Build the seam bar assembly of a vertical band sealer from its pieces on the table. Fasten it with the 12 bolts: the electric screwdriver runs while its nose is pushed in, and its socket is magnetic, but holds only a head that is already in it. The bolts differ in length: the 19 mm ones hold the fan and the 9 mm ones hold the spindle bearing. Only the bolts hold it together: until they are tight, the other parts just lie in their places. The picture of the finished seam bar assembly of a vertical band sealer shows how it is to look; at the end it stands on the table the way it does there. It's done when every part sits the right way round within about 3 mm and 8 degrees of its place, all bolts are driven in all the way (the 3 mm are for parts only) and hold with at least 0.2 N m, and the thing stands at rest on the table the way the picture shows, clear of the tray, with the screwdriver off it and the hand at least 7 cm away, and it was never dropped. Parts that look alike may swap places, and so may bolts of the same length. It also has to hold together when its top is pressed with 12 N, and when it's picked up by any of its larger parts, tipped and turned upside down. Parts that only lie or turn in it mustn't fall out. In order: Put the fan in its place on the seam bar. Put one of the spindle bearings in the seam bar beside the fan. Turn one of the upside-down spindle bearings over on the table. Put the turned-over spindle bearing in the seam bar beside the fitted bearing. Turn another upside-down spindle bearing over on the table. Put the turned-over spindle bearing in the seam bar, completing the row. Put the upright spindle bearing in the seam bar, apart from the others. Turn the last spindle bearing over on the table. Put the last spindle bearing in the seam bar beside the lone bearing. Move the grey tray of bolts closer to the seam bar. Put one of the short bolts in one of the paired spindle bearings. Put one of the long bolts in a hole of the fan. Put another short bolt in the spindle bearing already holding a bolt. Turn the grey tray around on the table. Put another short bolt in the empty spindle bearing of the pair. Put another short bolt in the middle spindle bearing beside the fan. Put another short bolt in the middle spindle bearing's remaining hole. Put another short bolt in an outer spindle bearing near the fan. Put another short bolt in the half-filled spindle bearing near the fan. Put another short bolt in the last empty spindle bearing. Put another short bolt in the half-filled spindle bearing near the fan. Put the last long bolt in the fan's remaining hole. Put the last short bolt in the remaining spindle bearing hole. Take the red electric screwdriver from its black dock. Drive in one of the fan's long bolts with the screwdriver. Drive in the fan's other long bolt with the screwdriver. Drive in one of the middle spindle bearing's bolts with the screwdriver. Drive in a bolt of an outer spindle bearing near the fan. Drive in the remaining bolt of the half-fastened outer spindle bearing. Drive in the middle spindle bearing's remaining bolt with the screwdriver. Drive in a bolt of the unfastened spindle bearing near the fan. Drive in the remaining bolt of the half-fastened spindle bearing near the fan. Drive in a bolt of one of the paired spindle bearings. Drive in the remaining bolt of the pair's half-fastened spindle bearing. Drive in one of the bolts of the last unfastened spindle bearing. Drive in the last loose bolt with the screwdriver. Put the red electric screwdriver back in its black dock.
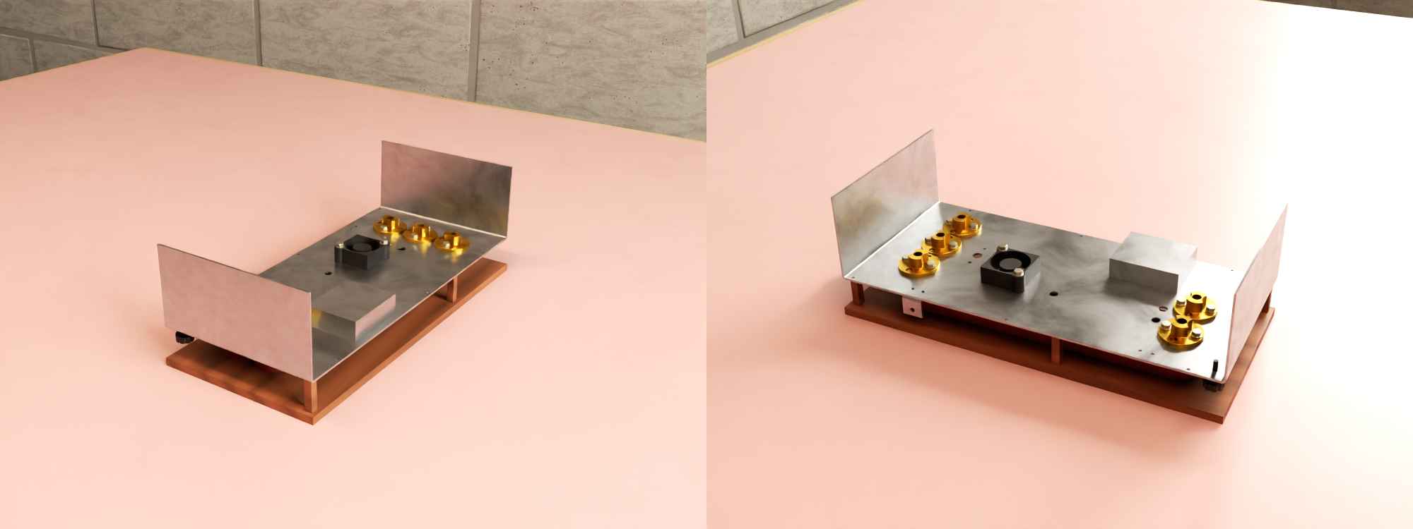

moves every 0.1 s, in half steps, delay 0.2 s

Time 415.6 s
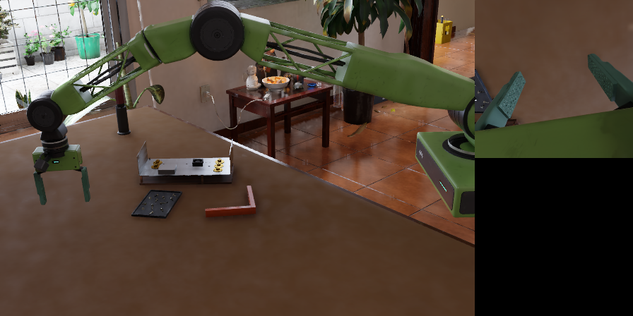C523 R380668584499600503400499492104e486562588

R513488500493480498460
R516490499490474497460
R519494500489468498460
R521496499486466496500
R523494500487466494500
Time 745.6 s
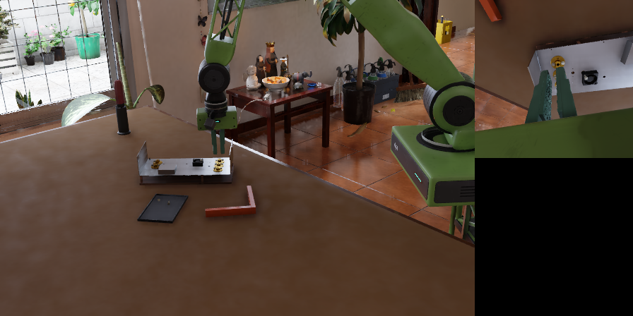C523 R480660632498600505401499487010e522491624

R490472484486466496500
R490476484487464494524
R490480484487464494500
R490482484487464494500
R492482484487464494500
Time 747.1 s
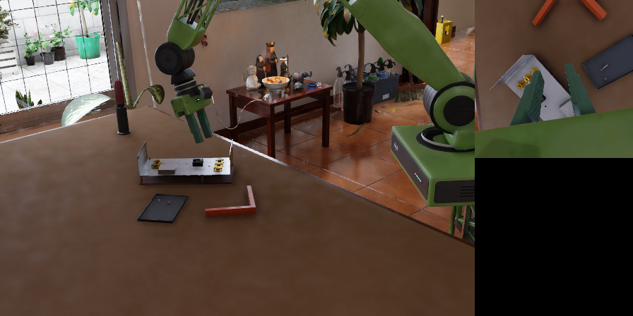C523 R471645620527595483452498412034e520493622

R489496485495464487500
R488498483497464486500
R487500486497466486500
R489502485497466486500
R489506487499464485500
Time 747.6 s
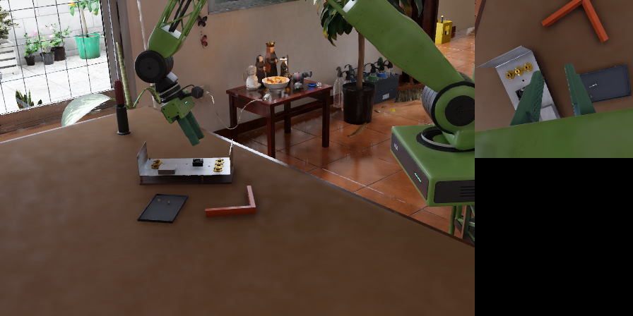C523 R467644615543590492486498401034e511500615

R487508486502464487500
R487508486502464487500
R485510488502464487500
R485512488504464486500
R487512487504464486500
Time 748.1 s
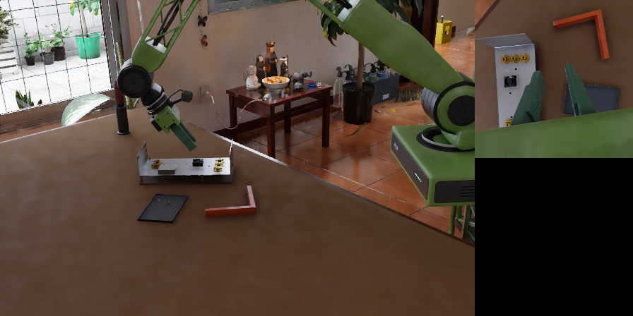C523 R463646611554584508519498402034e504508605

R485512488506464487500
R485512488506464487500
R485514488506464487500
R483514489509464489500
R485516488509464489500
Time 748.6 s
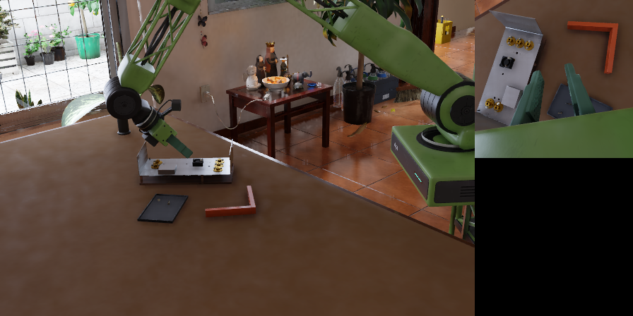C523 R459650608557576531550498413034e498517594

R485520488509464489500
R485522493509464490500
R484522491510464492500
R483520489512464492500
R483522489512464492500
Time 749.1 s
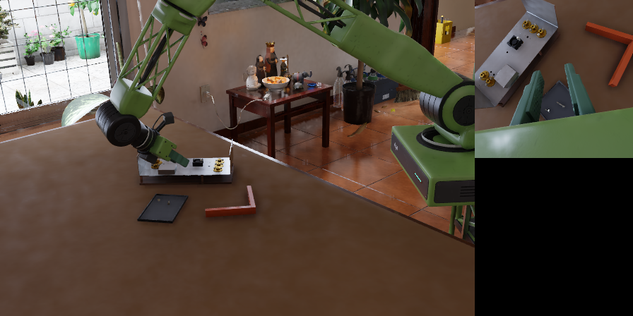C523 R455655605550567554575498434034e494524582

R483526489512464492500
R484524491513464494500
R482522491513464495500
R483526489513464495500
R486528490513464495500
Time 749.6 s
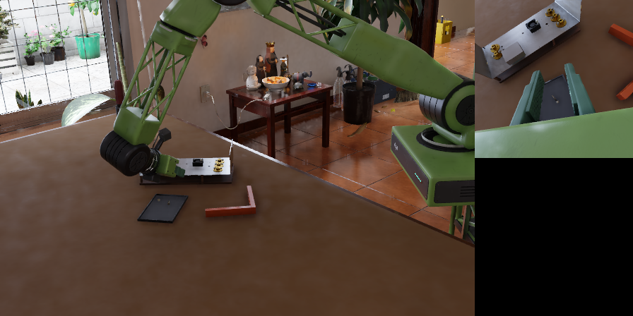C523 R451661602533557575592498461034e492531570

R486530490514464497500
R484532491513464500500
R484532491513466500500
R486528490513470500500
R489526491510474499500
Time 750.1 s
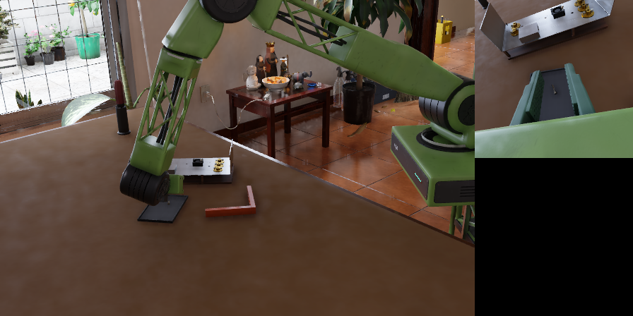C523 R447670599508546588600498492034e491539559

R493524492506480500500
R496514495504488501500
R497508499503494501500
R498504501
hold
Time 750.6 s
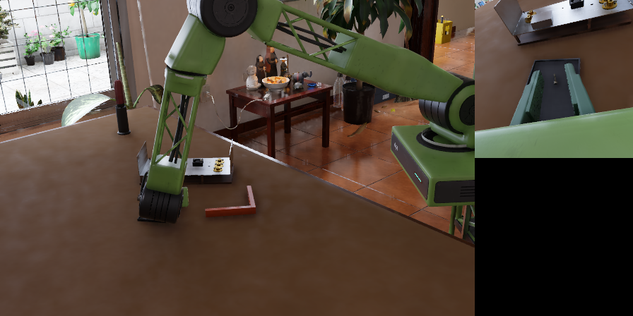C523 R446675597494541591600498508034e490544554

hold
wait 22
R500500500500500500476
R501502502
R499504504497500499500
R498506505496500499500
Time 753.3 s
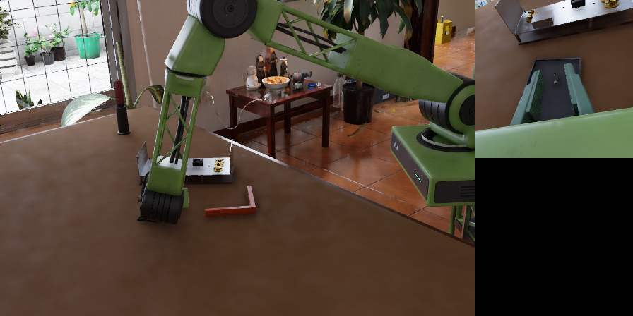C523 R446675597493541591600498508019e490544555

R498508505494500500500
R497510503494500500500
R497510503493500498500
R497510503
R497510503496500499500
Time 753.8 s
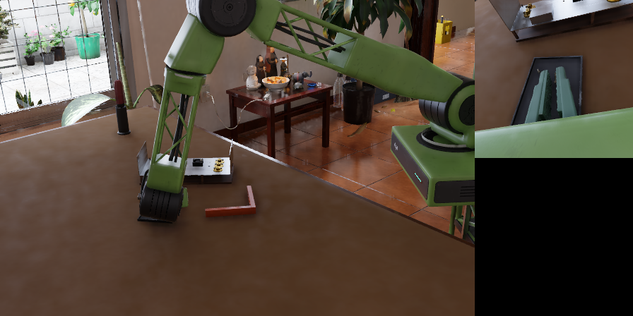C523 R445677598494546589600498508010e490543557

R499512503
R501510502
R501510502
R501506502
R501504502
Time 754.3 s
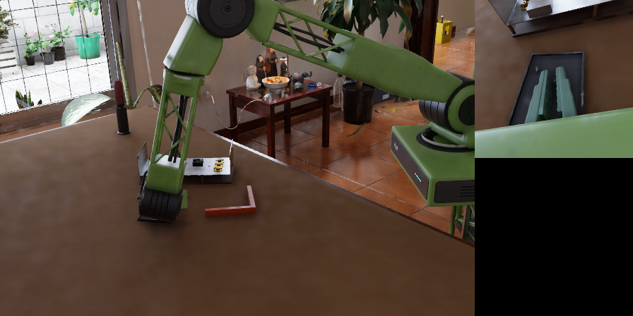C523 R445680599494547588600498508010e489545557

R500504500500500500490
hold
hold
hold
hold
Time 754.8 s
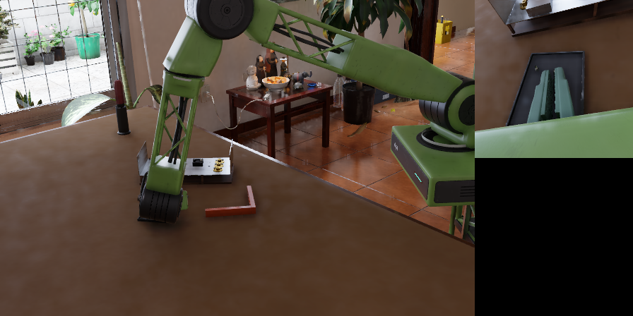C523 R445680599494547588600498508006e488545557

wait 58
R500502500
R500500500
R500496500
R500490500
R500482500
R502476499498500501500
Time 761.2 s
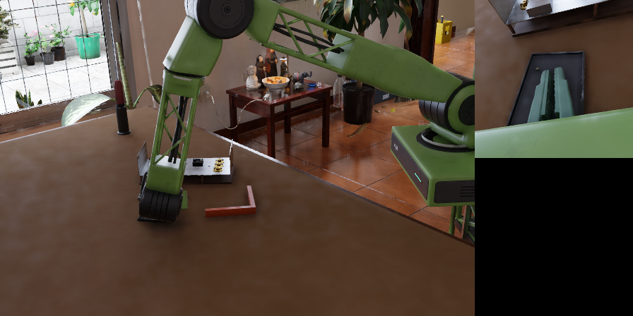C523 R445679599494547588600498508006e489544558

R503470503496498499500
R502466512491498499500
R503470520487496498500
R507474525480494498500
R510480530473494496500
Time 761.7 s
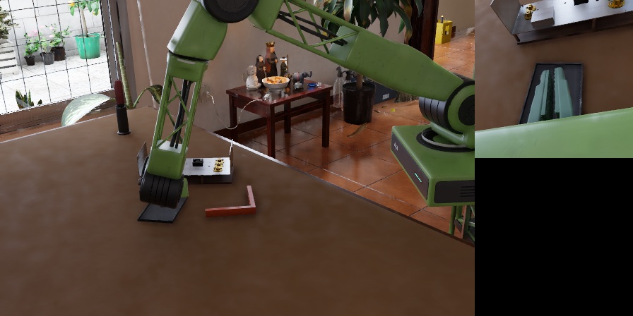C523 R445672602493552585599498510006e493534562

R510486537469494496500
R510494541466492495500
R512496540466490495500
R512496540466490493500
R512496542466492493500
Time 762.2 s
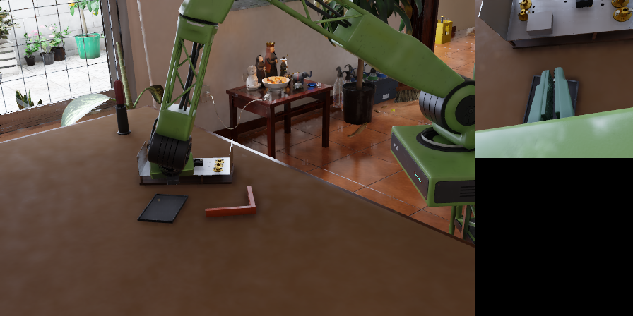C523 R448668611489573567598498518006e500518578

R512498542466492493500
R512496542466490493500
R512496542465490491500
R512496540467492490500
R510498537469492489500
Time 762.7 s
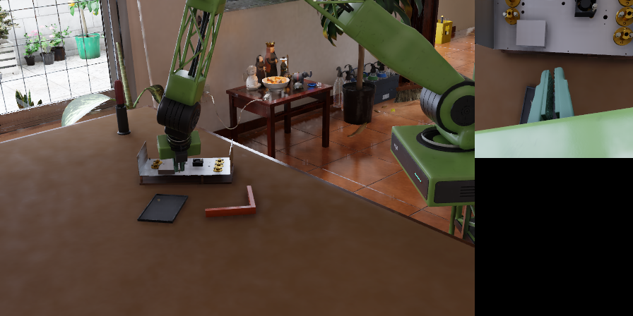C523 R451667623491591541596498527006e506506599

R509498533471492491500
R508496531475494494500
R508498529478494493500
R507498527480494492500
R507498527480494492500
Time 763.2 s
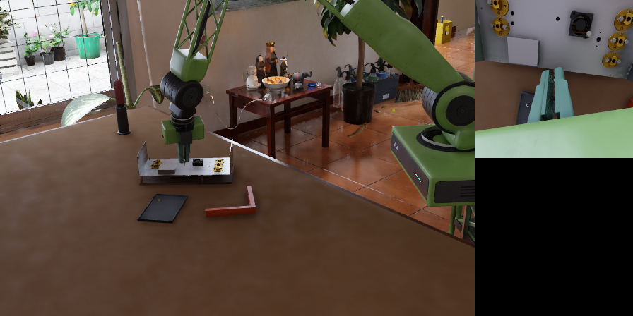C523 R454666632496598517594498533006e509503616

R509496526478494493500
R507496527478494491500
R509496533475492489500
R510498537473492488500
R511498539470492487500
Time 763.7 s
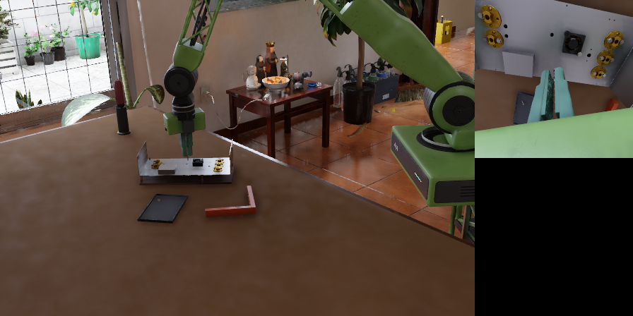C523 R456665640504600497592498539006e511503630

R508500535470492487500
R507502532473492488500
R508504529478494491500
R507506521485496493500
R505508513490496495500
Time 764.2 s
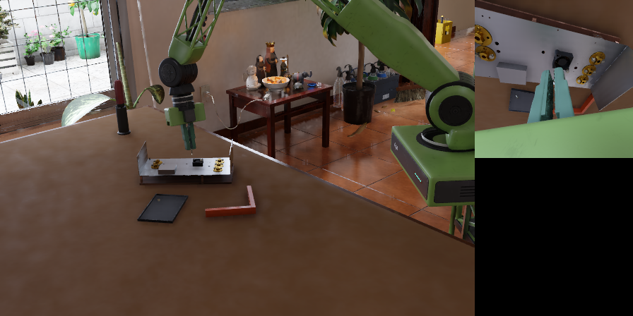C523 R458665650515595474589499545006e510508646

R502506506
R501506502
R500504500
hold
hold
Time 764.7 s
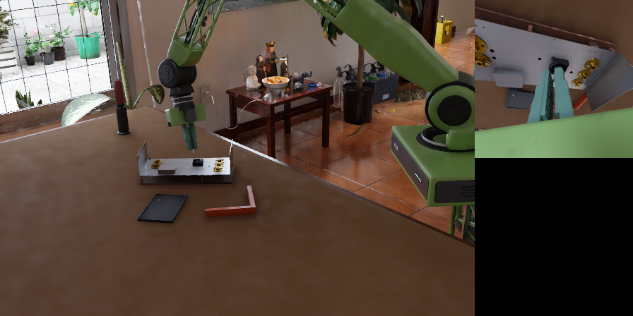C523 R458667652517594470588499547006e509511649

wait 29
R500504500
R500508500498500501500
R501510502499500503500
R501512502499500503500
R500510500499500503500
